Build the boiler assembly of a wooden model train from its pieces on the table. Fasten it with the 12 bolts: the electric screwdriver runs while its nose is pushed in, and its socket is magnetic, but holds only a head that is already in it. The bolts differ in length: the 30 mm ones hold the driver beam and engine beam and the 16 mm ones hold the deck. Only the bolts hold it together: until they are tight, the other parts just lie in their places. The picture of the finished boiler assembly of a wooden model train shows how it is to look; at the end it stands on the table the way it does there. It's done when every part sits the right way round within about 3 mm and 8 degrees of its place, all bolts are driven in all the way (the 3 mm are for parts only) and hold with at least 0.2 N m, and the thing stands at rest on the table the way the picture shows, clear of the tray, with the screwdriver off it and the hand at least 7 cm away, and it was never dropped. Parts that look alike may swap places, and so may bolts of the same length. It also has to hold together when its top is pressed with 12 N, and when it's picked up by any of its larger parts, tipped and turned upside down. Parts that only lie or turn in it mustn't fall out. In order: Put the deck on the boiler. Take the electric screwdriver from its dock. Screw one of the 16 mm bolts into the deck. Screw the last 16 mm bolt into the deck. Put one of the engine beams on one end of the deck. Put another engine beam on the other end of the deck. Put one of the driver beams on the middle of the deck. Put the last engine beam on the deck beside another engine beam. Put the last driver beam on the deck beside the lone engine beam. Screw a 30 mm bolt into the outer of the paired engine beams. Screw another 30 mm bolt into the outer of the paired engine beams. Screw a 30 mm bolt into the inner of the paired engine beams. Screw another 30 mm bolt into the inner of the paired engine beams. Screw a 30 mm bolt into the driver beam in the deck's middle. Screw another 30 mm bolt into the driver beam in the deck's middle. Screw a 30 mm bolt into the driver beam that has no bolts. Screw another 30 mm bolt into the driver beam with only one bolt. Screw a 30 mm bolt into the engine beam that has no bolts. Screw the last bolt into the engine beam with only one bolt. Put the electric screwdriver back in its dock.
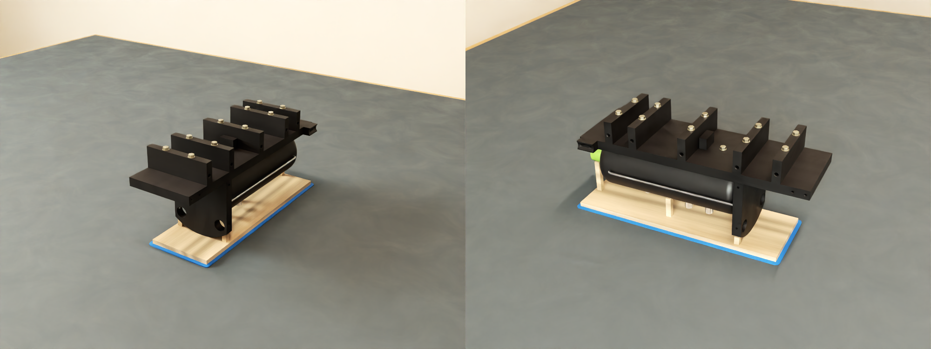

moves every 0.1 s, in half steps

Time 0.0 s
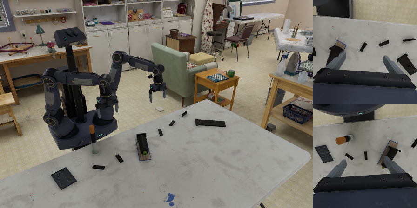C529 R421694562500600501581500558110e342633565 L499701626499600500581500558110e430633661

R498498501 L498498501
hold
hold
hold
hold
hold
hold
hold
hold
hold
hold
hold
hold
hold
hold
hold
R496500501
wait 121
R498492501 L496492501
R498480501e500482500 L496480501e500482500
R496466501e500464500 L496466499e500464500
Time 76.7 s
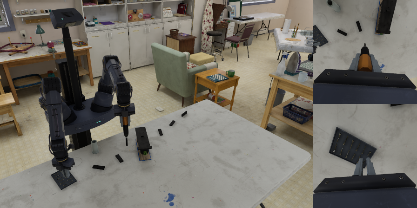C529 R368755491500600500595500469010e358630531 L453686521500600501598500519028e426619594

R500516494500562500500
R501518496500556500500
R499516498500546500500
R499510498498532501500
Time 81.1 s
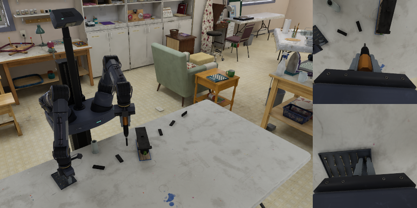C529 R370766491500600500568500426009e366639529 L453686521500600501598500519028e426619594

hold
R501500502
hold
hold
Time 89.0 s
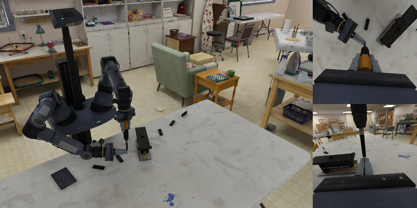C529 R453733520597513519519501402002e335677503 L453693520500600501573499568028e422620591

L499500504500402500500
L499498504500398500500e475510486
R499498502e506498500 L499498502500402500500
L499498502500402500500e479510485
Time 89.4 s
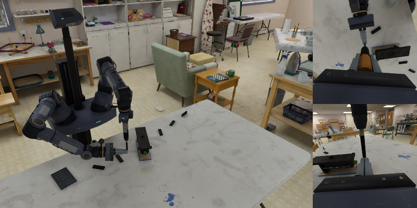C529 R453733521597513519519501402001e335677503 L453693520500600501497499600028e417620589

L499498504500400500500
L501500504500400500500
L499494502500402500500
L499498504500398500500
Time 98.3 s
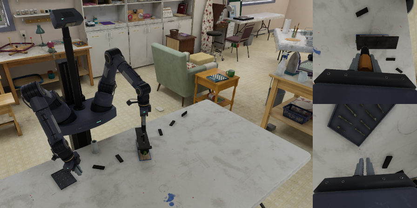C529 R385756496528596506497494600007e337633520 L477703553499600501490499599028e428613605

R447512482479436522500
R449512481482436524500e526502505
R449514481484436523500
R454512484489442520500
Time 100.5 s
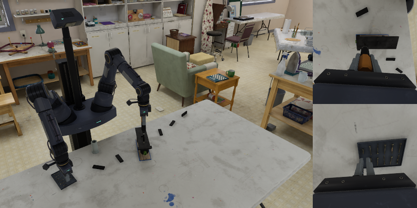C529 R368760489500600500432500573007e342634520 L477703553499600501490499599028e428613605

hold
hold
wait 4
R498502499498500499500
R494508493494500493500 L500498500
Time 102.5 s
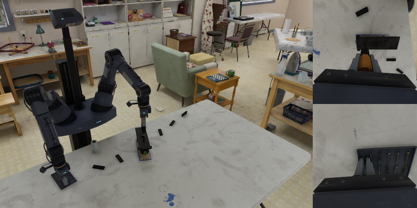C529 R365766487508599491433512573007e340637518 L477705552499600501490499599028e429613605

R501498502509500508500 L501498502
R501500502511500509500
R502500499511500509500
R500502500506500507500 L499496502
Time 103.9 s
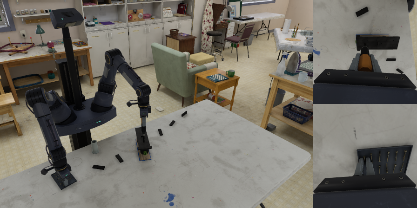C529 R366766486500600500432500573007e342639517 L477705552499600501490499599028e429613604

L499502502
L499502502
R499500502 L501500502
hold
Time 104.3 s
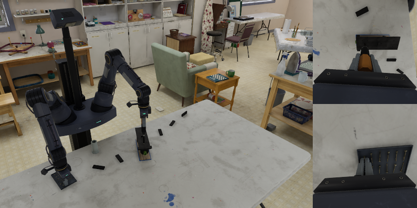C529 R366766486500600500432500573002e342639517 L477706552499600501490499599028e429613604

L501500502
hold
L499500502
hold
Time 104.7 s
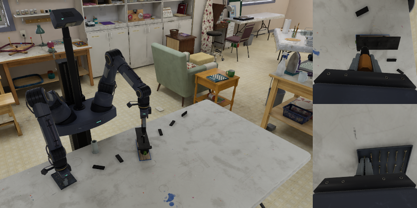C529 R366766487500600500432500573002e342639517 L477707552499600501490499599028e429614604

hold
L501500502
hold
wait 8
L501502502
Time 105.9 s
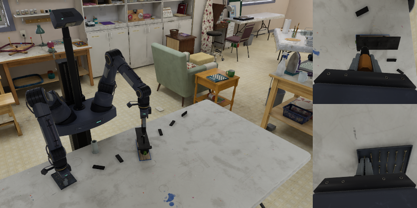C529 R366766487500600500432500573002e342639517 L477707552499600501490499599028e429614604

L501504502
L499508502
L499508502499500498500
hold
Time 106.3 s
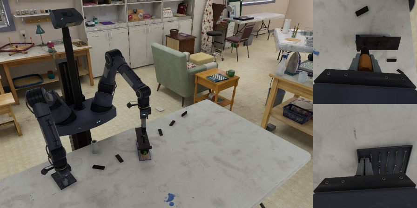C529 R366766487500600500432500573002e342639517 L477707552500600501490499599028e429614604

L501506502
hold
hold
hold
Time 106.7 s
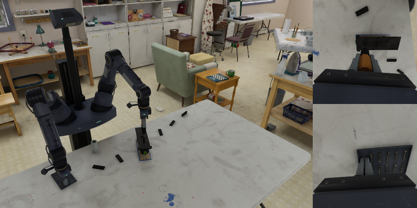C529 R366766487500600500432500573002e342639517 L477708552499600501490499599028e429614603

hold
L499506502
hold
hold
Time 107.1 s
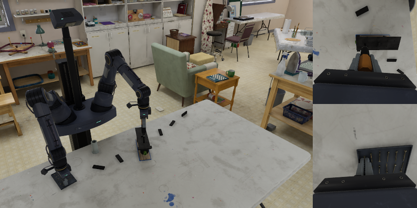C529 R366766487500600500432500573002e342639517 L477708552500600501490499599028e429614604

hold
hold
hold
hold
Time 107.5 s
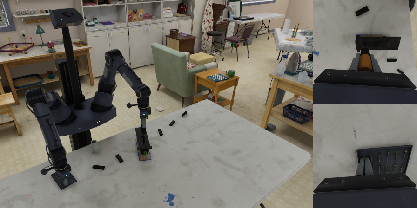C529 R366766487500600500432500573002e342639517 L477708552500600501490499599028e429614604

hold
L501504502
L501500502
L499496502
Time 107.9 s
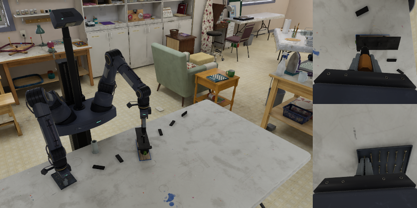C529 R366766487500600500432500573002e342639517 L477707552499600501490499599028e429614604

L499494502
L499494502
hold
L501494502
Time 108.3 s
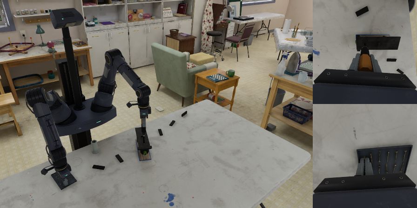C529 R366766487500600500432500573002e342639517 L477707552500600501490499599028e429613604

hold
hold
L498500501
hold
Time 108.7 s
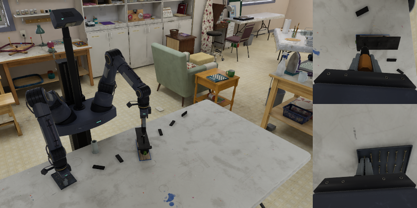C529 R366766487500600500432500573002e342639517 L477707552500600501490499599028e429613604

hold
L501500502
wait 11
L501498502
L501496502
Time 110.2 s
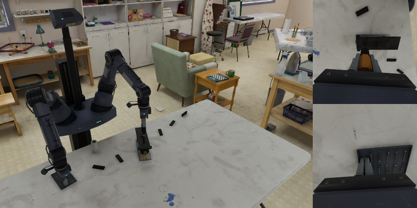C529 R366766487500600500432500573002e342639517 L477707552499600501490499599028e429614604

L499494502
hold
hold
hold
L501498502
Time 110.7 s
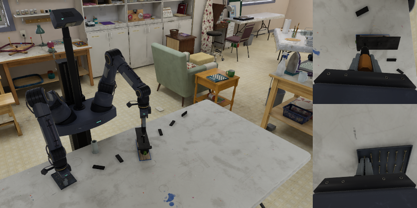C529 R366766487500600500432500573002e342639517 L477706552500600501490499599028e429613604

L501500502
hold
L499500502
L499500502
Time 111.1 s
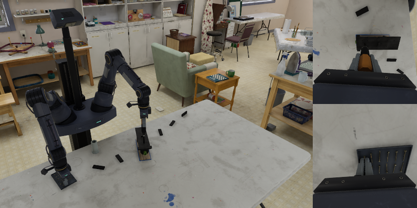C529 R366766487500600500432500573002e342639517 L477707552500600501490499599028e429614604

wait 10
L501498502
hold
L498496501
L498494501
hold
hold
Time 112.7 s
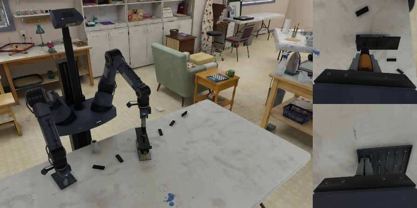C529 R366766487500600500432500573002e342639517 L477706552500600501490499599028e429613604

hold
L499498502
hold
L501500502
hold
L498500501
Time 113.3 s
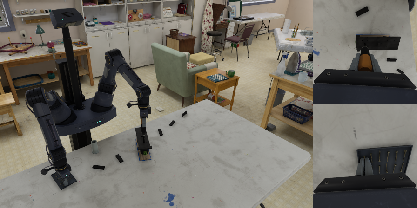C529 R366766487500600500432500573002e342639517 L477707552500600501490499599028e429614604

hold
hold
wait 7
L501498502
hold
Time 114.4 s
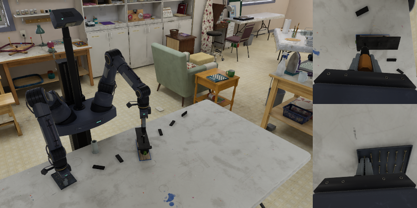C529 R366766487500600500432500573002e342639517 L477707552500600501490499599028e429614604

L499496502
L499494502
hold
hold
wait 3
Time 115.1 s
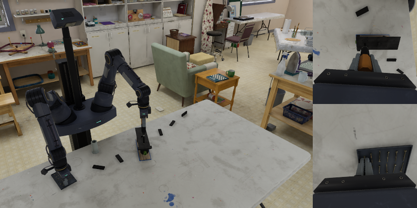C529 R366766487500600500432500573002e342639517 L477706552500600501490499599028e429613604

L499500502
hold
L499500502
hold
hold
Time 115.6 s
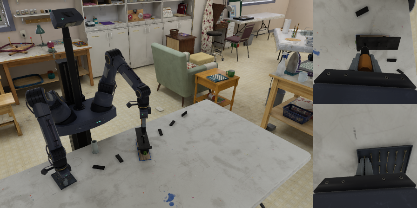C529 R366766487500600500432500573002e342639517 L477707552500600501490499599028e429613604

hold
hold
hold
hold
hold
hold
hold
L501500502
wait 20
R501496502
R501492502 L501502502
R505486503501506498500 L499506502
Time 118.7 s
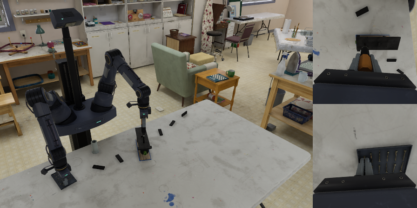C529 R366766487500600500432500573002e342639517 L477707552499600501490499599028e429614604

R512480507503516495500 L499508502
R524478512505530488500e498488507
R540480516506544484500 L501506502
R549480517509554481500
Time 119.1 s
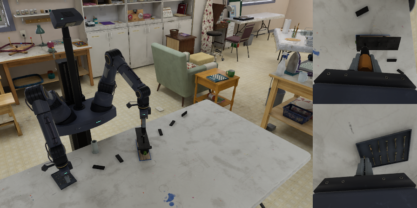C529 R371762489508600502450502586002e341636519 L477708552500600501490499599028e429614604

R554482520512560478500
R554484522516564477500
R555482524521564478500
R554482522523560479500
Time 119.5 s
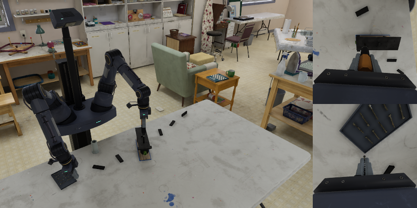C529 R383758493527596506496495600002e338635518 L477708552499600501490499599028e429614604

R554482520523560479500 L501506502
R554482522528560480500
R555482524531560479500
R553482525534558480500
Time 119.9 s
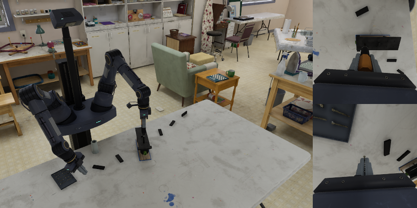C529 R395755498545589509538472588002e334636517 L477708552499600501490499599028e429614603

R550480523536554481500
R555480524538554481500
R553482525541552482500 L501506502
R553482526545550483500
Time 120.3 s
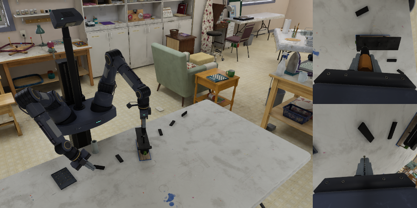C529 R405751502558580512561447559002e331640514 L477708552499600501490499599028e429614603

R557482523547548482500 L501506502
R554482520547546482500
R554480520549544484500
R554478522551542483500
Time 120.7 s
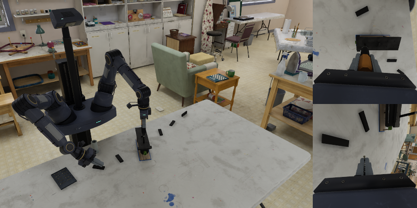C529 R419747507574565515566425504002e328647510 L477708552499600501490499599028e429614603

R552478521553538483500e495540483
R550480521556536484500 L501506502
R552478521558534486500
R549478519560532485500 L501506502
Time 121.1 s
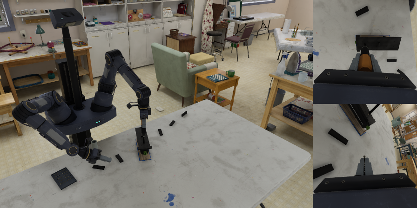C529 R430742512585549517551427454002e327656506 L477708552499600501490499599028e429614603

R547480520560528485500 L501506502
R548480522563526486500
R552478521563524486500
R552478521563520486500 L499506502
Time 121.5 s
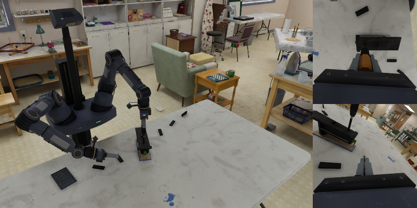C529 R441738516593532518532455417002e329666504 L477708552499600501490499599028e429614603

R547480520563516486500
R543480519557514488500
R537482519547510491500
R527488513531506493500 L499506502
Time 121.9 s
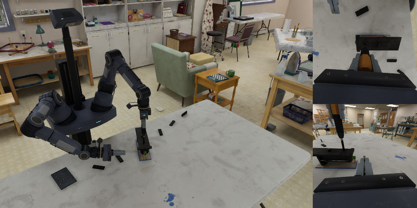C529 R451734520597515519520493402002e334676503 L477709552499600501490499599028e429614603

R517492508517502495500
R510494506 L499506502
hold
R501498502500502500500
